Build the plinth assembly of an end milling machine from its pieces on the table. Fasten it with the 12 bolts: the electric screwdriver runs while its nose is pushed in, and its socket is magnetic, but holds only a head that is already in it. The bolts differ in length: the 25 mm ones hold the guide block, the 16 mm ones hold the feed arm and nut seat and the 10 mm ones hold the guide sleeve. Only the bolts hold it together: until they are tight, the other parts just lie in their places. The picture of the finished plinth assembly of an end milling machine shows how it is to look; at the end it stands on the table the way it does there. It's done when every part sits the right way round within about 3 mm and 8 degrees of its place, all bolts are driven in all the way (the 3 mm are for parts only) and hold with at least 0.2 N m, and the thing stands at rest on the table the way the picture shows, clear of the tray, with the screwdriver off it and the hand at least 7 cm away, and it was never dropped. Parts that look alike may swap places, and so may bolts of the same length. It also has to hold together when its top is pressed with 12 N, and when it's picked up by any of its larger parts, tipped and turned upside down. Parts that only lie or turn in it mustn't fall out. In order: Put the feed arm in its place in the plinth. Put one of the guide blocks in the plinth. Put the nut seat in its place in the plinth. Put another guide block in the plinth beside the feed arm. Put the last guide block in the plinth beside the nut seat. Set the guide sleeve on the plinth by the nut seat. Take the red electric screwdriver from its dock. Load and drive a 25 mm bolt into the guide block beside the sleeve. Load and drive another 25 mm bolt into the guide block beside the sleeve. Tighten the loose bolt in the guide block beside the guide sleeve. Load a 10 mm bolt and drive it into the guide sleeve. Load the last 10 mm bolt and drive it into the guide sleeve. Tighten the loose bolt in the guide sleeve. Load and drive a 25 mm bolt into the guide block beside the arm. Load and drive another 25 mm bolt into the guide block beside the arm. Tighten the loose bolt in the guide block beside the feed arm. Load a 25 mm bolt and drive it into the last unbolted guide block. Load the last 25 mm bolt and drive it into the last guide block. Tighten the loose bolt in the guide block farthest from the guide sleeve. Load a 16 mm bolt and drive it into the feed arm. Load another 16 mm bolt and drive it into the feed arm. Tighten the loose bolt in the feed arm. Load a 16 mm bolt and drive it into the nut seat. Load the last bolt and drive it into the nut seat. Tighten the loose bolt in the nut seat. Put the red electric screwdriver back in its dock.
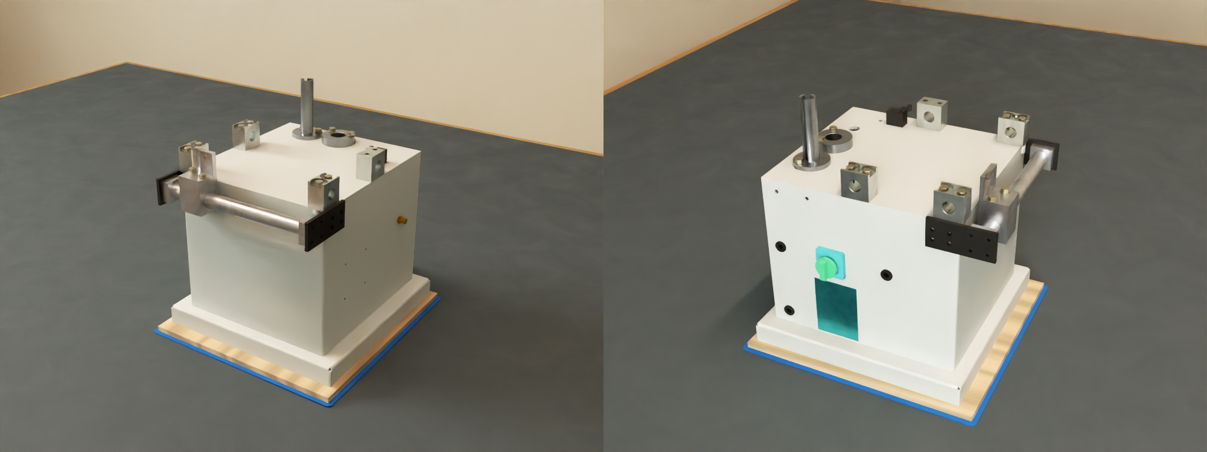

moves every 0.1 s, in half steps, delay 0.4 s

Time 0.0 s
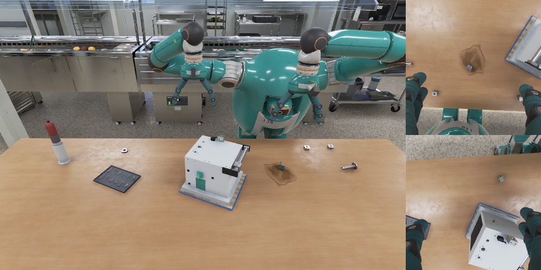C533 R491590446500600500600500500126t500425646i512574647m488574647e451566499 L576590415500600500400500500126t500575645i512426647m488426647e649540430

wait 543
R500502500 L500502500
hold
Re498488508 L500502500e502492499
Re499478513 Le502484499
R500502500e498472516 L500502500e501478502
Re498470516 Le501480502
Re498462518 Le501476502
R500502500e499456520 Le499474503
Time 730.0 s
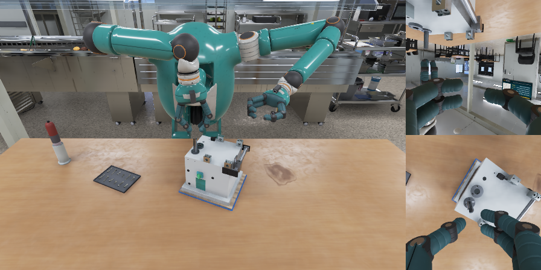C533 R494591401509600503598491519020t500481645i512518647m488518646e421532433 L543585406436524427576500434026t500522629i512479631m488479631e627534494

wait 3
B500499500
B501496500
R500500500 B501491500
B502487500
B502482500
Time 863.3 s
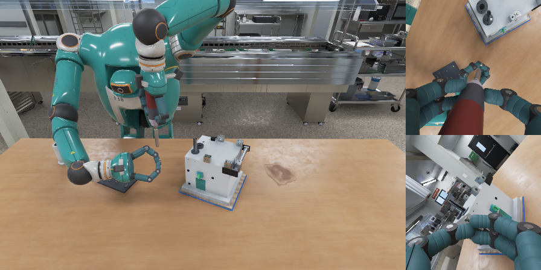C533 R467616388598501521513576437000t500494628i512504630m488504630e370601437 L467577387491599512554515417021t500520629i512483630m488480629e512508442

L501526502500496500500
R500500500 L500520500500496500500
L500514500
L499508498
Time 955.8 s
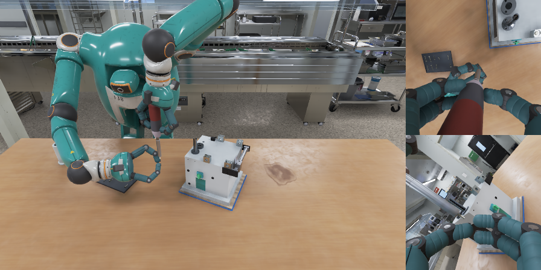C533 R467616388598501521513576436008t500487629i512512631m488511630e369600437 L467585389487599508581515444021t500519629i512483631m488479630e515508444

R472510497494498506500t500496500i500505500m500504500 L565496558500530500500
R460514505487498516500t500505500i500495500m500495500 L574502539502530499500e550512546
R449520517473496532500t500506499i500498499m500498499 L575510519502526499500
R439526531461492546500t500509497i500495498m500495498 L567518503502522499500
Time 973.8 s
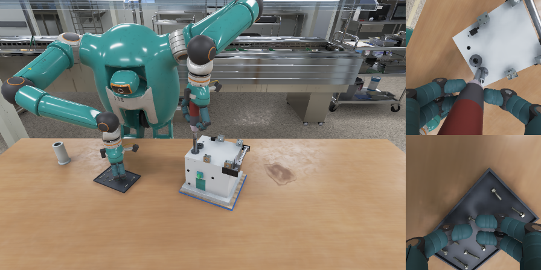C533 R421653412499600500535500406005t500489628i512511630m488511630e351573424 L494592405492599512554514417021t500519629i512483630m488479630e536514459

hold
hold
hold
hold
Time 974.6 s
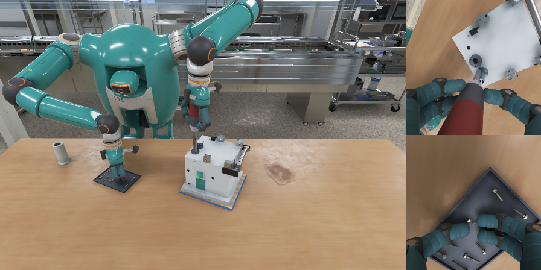C533 R421654412500600500535500406008t500487630i512512631m488512631e351573424 L494592405492599512554514417021t500519629i512483630m488479630e536514459

hold
Rt500505500i500495500m500495500
Rt500504500i500495500m500495500
Rt500499500i500499500m500499500
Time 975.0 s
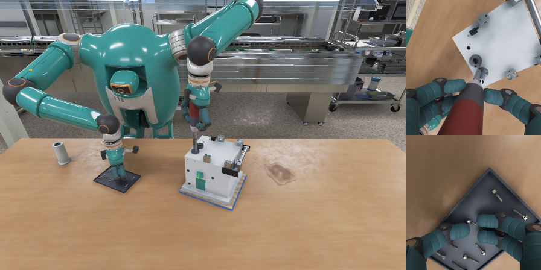C533 R421654411500600499535500406008t500487629i512512631m488512631e351573424 L494592405492599512554514417021t500519629i512483630m488479630e536514459

Rt500501499i500498499m500498499
Rt500502499m500498499
Rt500502499
Ri500499500
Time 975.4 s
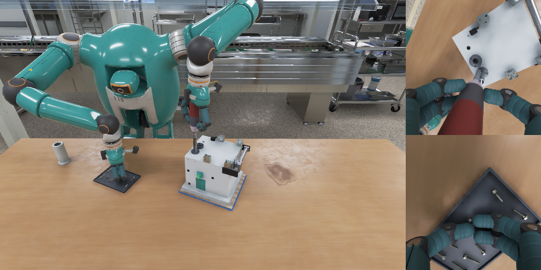C533 R421654411500600499535500406000t500493629i512506630m488506630e351573424 L494592405492599512554514417021t500519629i512483630m488479630e536514459

hold
hold
hold
hold
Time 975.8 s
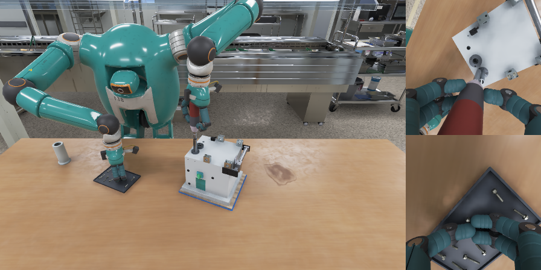C533 R421654411500600499535500406000t500494628i512505629m488504630e351573424 L494592405492599512554514417021t500519629i512483630m488479630e536514459

hold
R502494499
R502486499
R502474499i500499500
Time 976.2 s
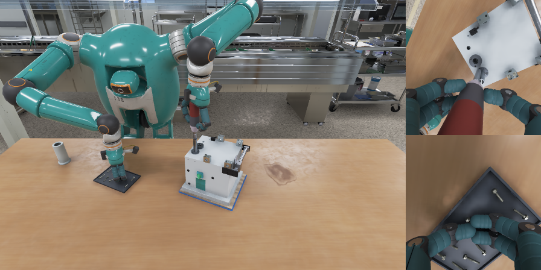C533 R421654411500600499535500406000t500494628i512505630m488504630e351573424 L494592405492599512554514417021t500519629i512483630m488479630e536514459

R500468500
R500472500
R500480500
hold
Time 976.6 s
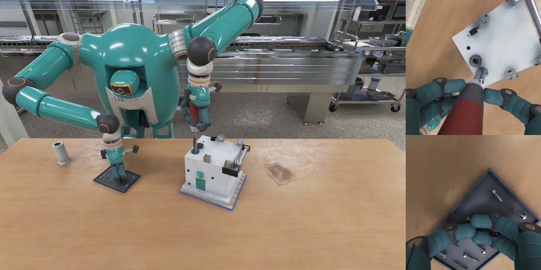C533 R421653412500600500535500406000t500494628i512505630m488504630e351572424 L494592405492599512554514417021t500519629i512483630m488479630e536514459

R502496499
hold
hold
hold
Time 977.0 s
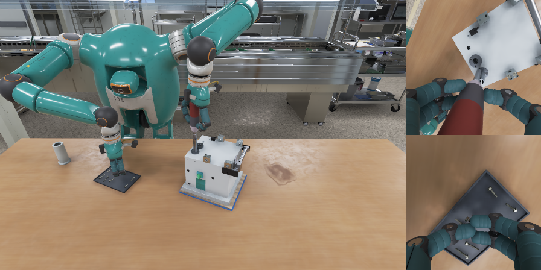C533 R421647412500600499535500406000t500494628i512504630m488504630e350569423 L494592405492599512554514417021t500519629i512483630m488479630e536514459

R500502500
hold
hold
hold
hold
hold
hold
hold
Lm500510494
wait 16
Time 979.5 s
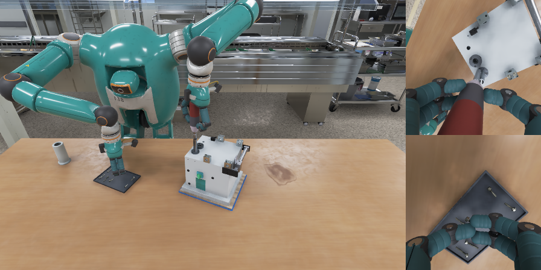C533 R421647412500600499535500406000t500494628i512504630m488504630e350569423 L494592405492599512554514417021t500519629i512483630m488479629e536514459

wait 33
R503498498501502497500 L500502500
R513490491504508485500 L500498500
R525482483510518472500 L500492500
R543470474518530454500 L498482501m500510495
R560460467525538440500 L496468505
R566454463532542433500 L493462512
R567454460538542431500 L487462516
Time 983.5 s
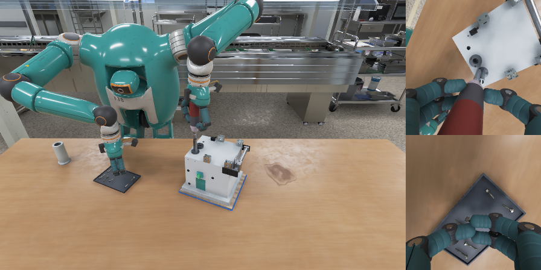C533 R423645410507600502531499405000t500494628i512504630m488504630e347570424 L494592405492599512554515417021t500519629i512483630m488479629e537514459

R568454457544538432500t500501500 L470462513
R569456459548534434500 L450464507
R570456460553528436500 L431470493
R573458461556524436500 L422474477
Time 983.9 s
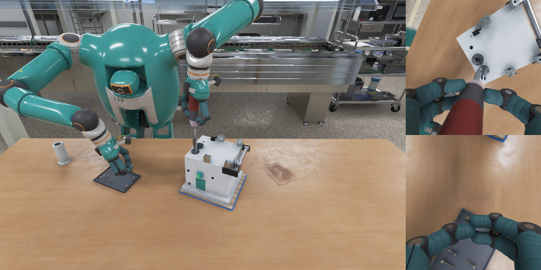C533 R437636404550585513505512401000t500494628i512504630m488504630e340580428 L493586407492599512554514417021t500519629i512483630m488479629e537512462

R571460462557518438500e600556527 L426480458
R564464467551512444500 L437486441
R551470475539508457500 L452492429
R533486485527504472500 L467502429
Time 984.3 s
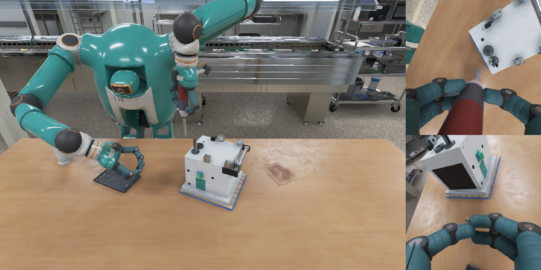C533 R453625395587545521497548412000t500494629i512504630m488504630e350596433 L481578407492599512554514417021t500519629i512483630m488479629e530508456

R516490492513502487500 L481500443
L492500462
L498500482
R498502501
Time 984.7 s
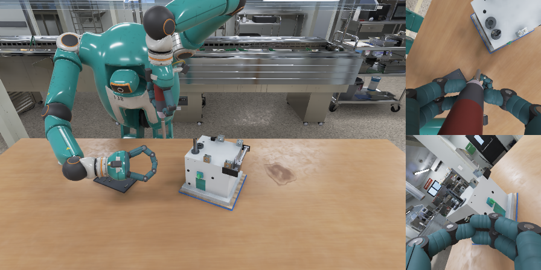C533 R465618389597506523511572432000t500494629i512504630m488504630e366600436 L469576396492599512554515417021t500519629i512483630m488479629e519507447

hold
hold
L500498500
hold
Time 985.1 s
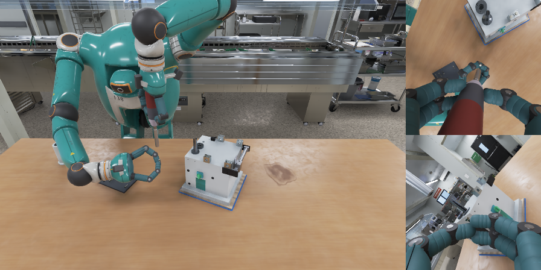C533 R467616388598499522515575436000t500494629i512504630m488504630e371600437 L467576387492599512554515417021t500519629i512483630m488479629e513509441

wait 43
R500500500498500501500 L500502500500504500500
R500500500498500504500 L497508499500512500500
R499498498496500508500 L497516499500522500500
R497498499495500511500 L499522498500530500500
R497500499495500511500 L500528500502534499500
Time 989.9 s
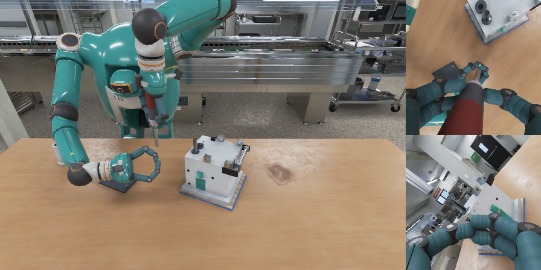C533 R467616388598499522515575435000t500494629i512504630m488504630e370600437 L467576387492599512554515417021t500519629i512483630m488479629e513509441

R500500500496500508500 L502528499502534499500
R499498498 L502522499500528500500
L499516498500520500500
L499508498500510500500
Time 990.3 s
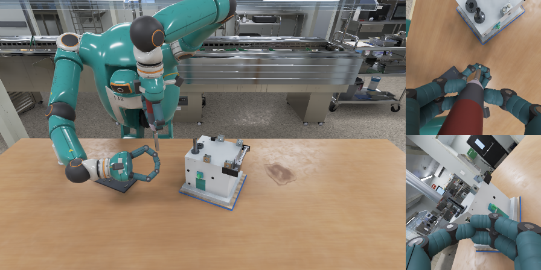C533 R466617388597507522510573433000t500494629i512504630m488504630e368599436 L466582387495599514535515408021t500519629i512483630m488479629e512512439

hold
hold
hold
hold
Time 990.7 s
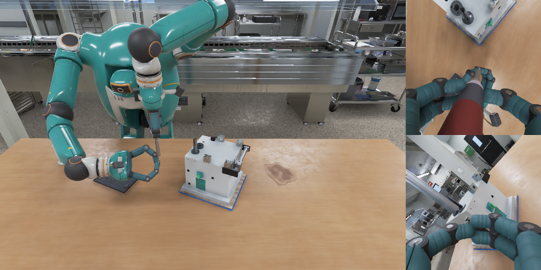C533 R466616388597509521509573432000t500494629i512504630m488504630e367599435 L467585386497599515520515403021t500519629i512483630m488479629e511514437

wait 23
Lm500510496
hold
hold
hold
hold
hold
hold
hold
hold
hold
L498502501500496500500
L499506503500490500500
L499510503500490500500
L498510501e498498501
Re502498499 L500510500500498500500
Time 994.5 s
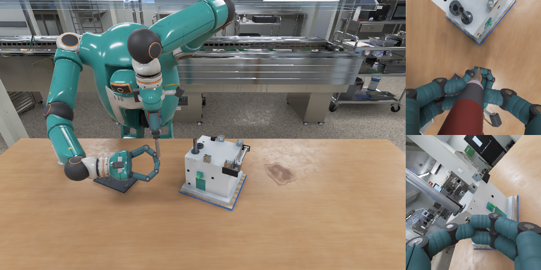C533 R466617388597508522509573432000t500494629i512504630m488504630e367599435 L467586386497599515521515403021t500519629i512483630m488479630e511515437

L500508500
hold
L499498498
L499500498498496501500
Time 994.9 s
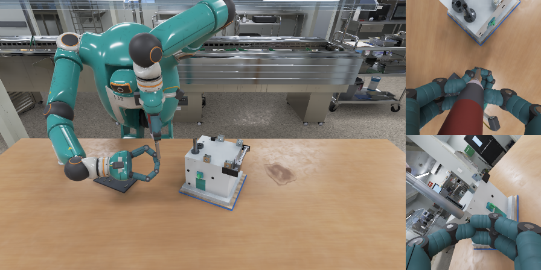C533 R466616388597508522509573432000t500494629i512504630m488504630e367598435 L466588386496599515526515405021t500519629i512483630m488479630e511515437

L500502500500492500500
L501500502500498500500
L500500500500516500500
L500500500500512500500
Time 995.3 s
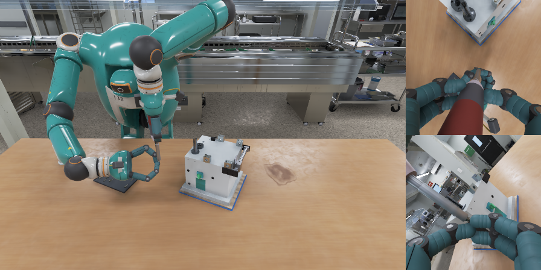C533 R466616388597509522509573432000t500494629i512504630m488504630e367598435 L466589386496599514527515405021t500519629i512483630m488479630e512515437

L497500502500488500500
L498500504500486500500
L502498503500510500500
L503500501
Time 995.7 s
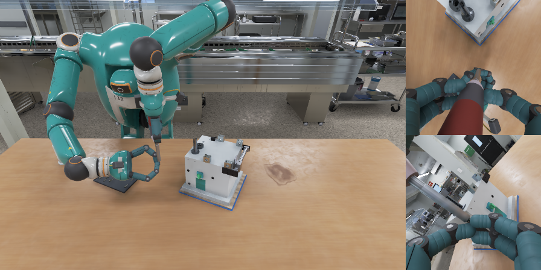C533 R466617388597508522509573432000t500494629i512504630m488504630e367598435 L466590386497599515523515404021t500519629i512483630m488479630e512516437

L502502499501496502500
hold
L500500500500502500500
L498500501
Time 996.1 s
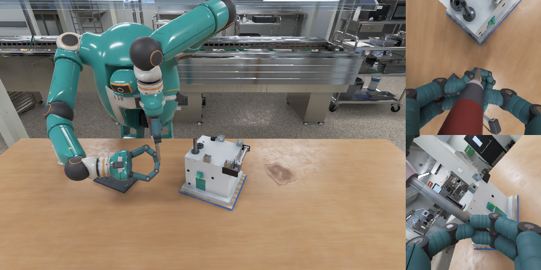C533 R466617388597508522509573432000t500494629i512504630m488504630e367598435 L466590387497599514523515404021t500519629i512483630m488479630e512516437

L498500501502498499500
L500500500502494499500
L501500502500498500500
Rt500501499 L501498502500502500500
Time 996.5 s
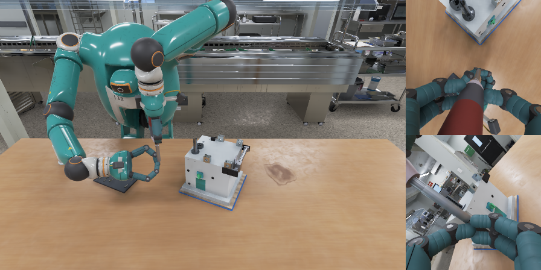C533 R466617388597509521509573432000t500494629i512504630m488504630e367598435 L466590386496599514525515404021t500519629i512483630m488479630e512516437

L501496502
L500494500
L498490501
L500488500e494490502
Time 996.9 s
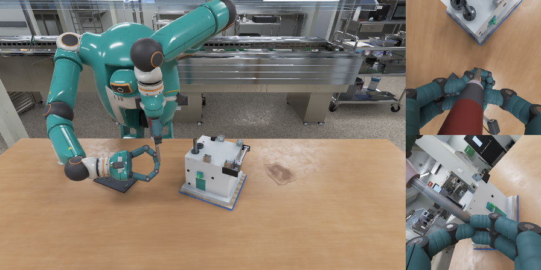C533 R466617388597508522509573432000t500494629i512504630m488504630e367599435 L467590387496599514526515405021t500519629i512483630m488479630e512516437

L500488500
L499490498
Rm500499500
hold
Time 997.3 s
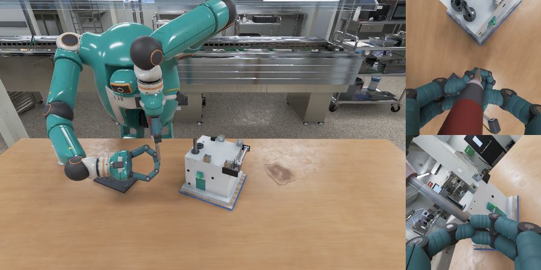C533 R466616388597508521509573432000t500494628i512504630m488504630e367599435 L467589387496599515526515405021t500519629i512483630m488479630e512515437

hold
hold
hold
hold
hold
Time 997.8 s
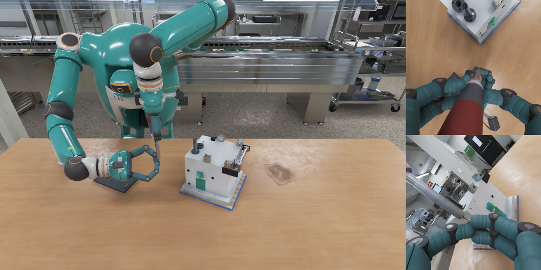C533 R466616388597509522509573432000t500494628i512504630m488504630e367599435 L466588386496599515526515405021t500519629i512483630m488479630e511514437

hold
hold
hold
hold
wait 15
